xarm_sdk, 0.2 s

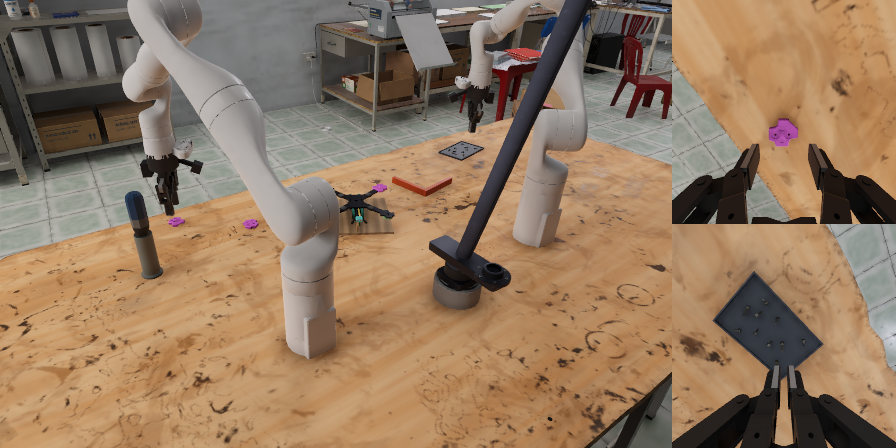R 563 -636 849, 0 1 -100, 84 -55 0, 7. L 635 411 823, -1 0 -100, -88 47 1, 54. Camera -542 664 1433, 72 -47 -52, -55 -84 0
right.set_servo_cartesian([562.9, -635.5, 848.7, -179.8, -0.3, 56.6])
right.set_gripper_position(72)
left.set_servo_cartesian([634.6, 411.4, 822.9, 179.6, -0.1, -118.3])
left.set_gripper_position(537)

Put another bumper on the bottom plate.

right.set_gripper_position(86)
left.set_servo_cartesian([635.0, 411.8, 816.7, 179.5, -0.1, -118.3])
